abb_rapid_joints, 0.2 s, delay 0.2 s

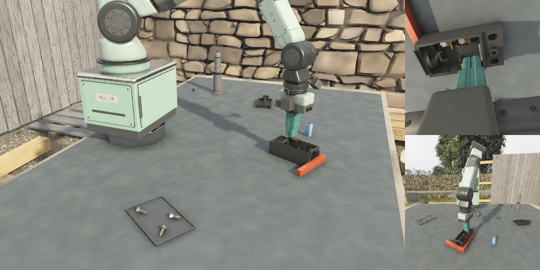R joints -28 59 -27 96 41 36 91, 508 51 75, 1 0 -100, -92 39 -1, 0. Camera 638 -919 476, -36 84 -40, 92 39 -1
MoveAbsJ [-28.1,58.5,-27.2,95.7,41.2,35.6,91.1], vmax, fine, tool0;
g_MoveTo 0.3;

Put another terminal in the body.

MoveAbsJ [-27.4,59.5,-26.3,95.4,41.9,35.0,90.8], vmax, fine, tool0;
g_MoveTo 0.0;
